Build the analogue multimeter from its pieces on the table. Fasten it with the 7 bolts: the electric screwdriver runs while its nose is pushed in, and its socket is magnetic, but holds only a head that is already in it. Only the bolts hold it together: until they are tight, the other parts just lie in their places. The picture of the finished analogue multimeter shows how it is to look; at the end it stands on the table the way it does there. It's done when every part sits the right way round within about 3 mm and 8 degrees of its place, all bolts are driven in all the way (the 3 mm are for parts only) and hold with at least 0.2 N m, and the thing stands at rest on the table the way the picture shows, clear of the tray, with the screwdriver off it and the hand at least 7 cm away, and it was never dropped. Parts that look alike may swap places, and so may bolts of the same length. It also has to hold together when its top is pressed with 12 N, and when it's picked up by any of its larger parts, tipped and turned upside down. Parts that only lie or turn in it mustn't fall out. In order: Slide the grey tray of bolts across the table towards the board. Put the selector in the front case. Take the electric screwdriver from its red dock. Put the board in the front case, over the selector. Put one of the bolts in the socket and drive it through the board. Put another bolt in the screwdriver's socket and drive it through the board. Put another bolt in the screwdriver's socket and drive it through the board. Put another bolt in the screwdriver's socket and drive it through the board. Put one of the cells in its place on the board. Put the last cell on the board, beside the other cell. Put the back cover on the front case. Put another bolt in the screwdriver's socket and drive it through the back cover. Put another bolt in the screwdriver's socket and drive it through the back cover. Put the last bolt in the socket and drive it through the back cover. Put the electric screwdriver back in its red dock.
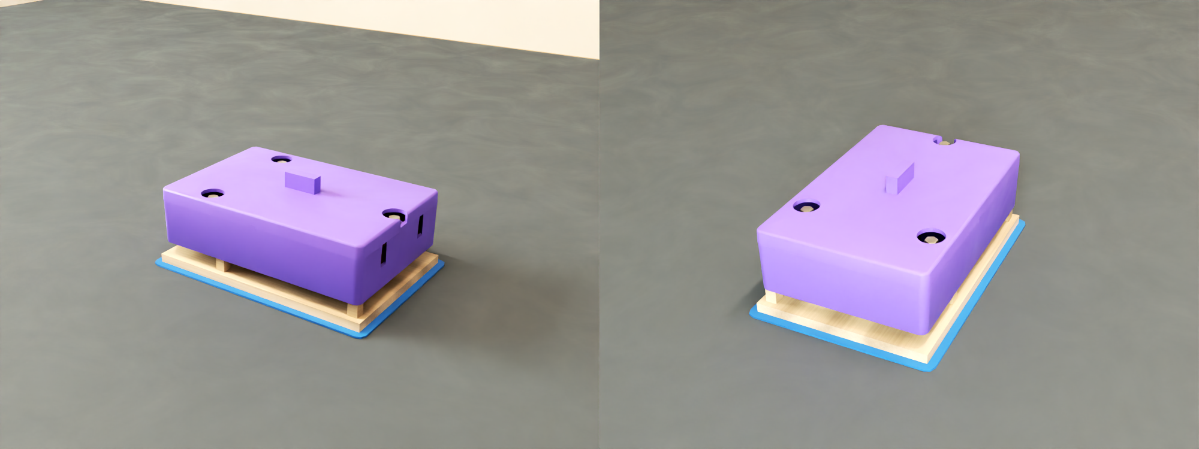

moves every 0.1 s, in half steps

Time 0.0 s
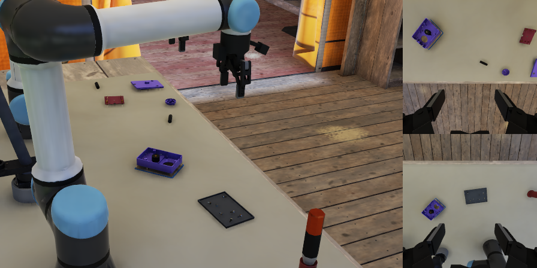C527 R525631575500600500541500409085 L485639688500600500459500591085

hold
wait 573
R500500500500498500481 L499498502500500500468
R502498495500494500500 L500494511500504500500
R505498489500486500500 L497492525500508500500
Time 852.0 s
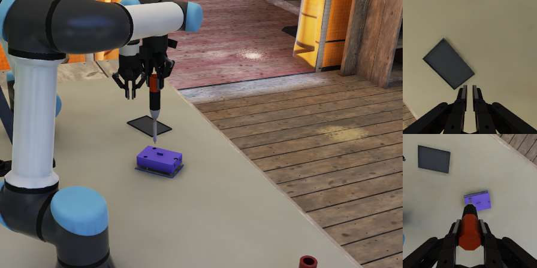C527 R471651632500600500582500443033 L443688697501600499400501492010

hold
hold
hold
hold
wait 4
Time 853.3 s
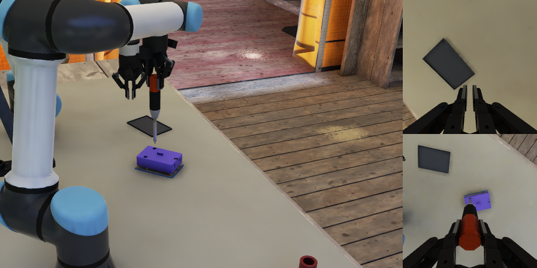C527 R471651632500600500582500443033 L443688697501600499400501492010

hold
hold
hold
hold
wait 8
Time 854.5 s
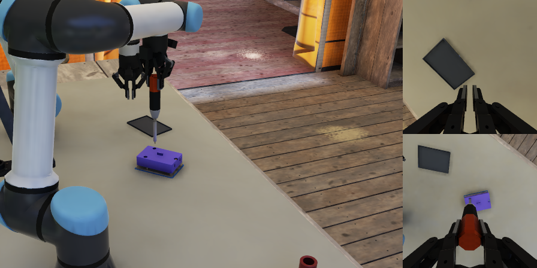C527 R471651632500600500582500443033 L443688697501600499400501492010

hold
hold
hold
hold
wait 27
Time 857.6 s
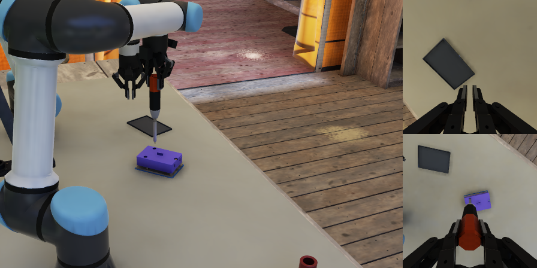C527 R471651632500600500582500443033 L443688697501600499400501492010

hold
hold
hold
hold
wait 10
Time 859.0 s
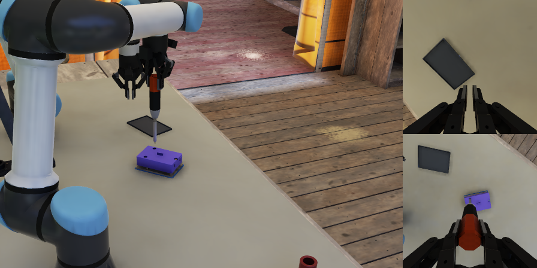C527 R471651632500600500582500443033 L443688697501600499400501492010

hold
R498504499
R496512498
R496516498
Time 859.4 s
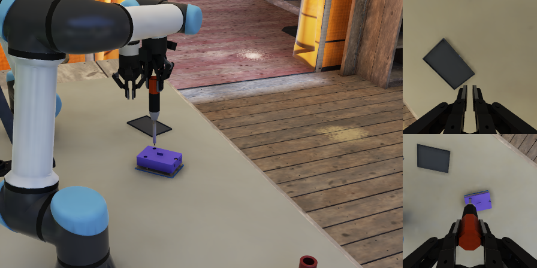C527 R470653631500600500582500443033 L443688697501600499400501492010

R498514499
R498510499
R500508500
R500506500
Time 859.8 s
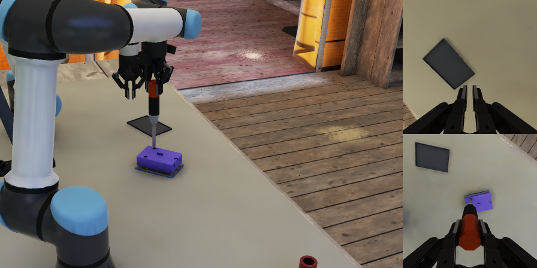C527 R470655631500600500582500443033 L443688697501600499400501492010

R502506501
R500506500
R501504498
R501502498
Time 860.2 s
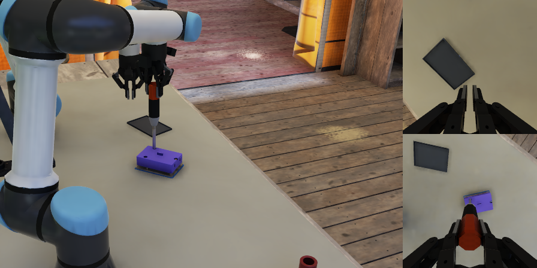C527 R470657631500600500582500443033 L443688697501600499400501492010

R500502500
R500502500
hold
hold
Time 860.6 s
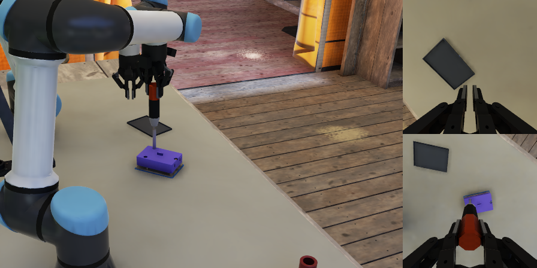C527 R470657631500600501582500443033 L443688697501600499400501492010

hold
hold
hold
R500502500
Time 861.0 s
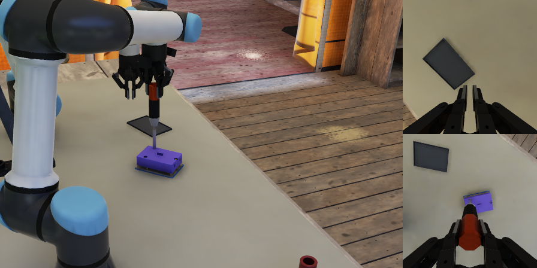C527 R470657631500600501582500443033 L443688697501600499400501492010

R500504500
R500506500
R500506500
hold
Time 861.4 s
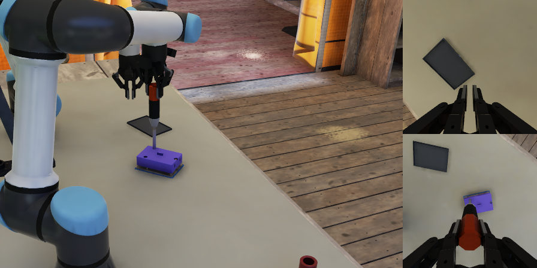C527 R470658631500600500582500443033 L443688697501600499400501492010

R500506500
hold
hold
hold
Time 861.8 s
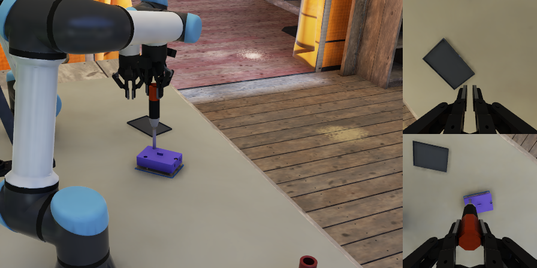C527 R470658631500600500582500443033 L443688697501600499400501492010

hold
hold
hold
R500506500
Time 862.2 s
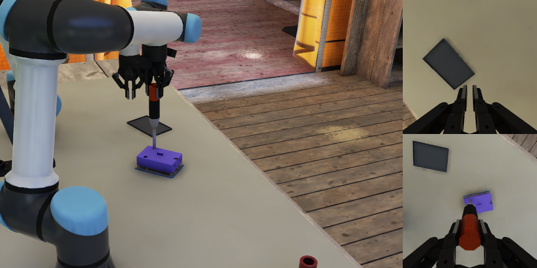C527 R470658631500600500582500443033 L443688697501600499400501492010

hold
R500506500
hold
hold
